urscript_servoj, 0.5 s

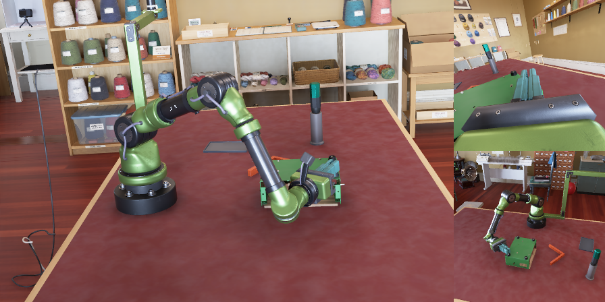R joints 31 61 -4 89 -42 -120 -109, 504 -83 110, 57 82 10, 82 -57 1, 5. Camera 380 -1506 680, -9 94 -34, 99 7 -8
servoj([0.5461, 1.0632, -0.0766, 1.5604, -0.7417, -2.1024, -1.9006])
rq_move(242)

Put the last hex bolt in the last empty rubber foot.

servoj([0.5459, 1.0699, -0.0771, 1.5556, -0.7424, -2.1028, -1.9024])
rq_move(255)
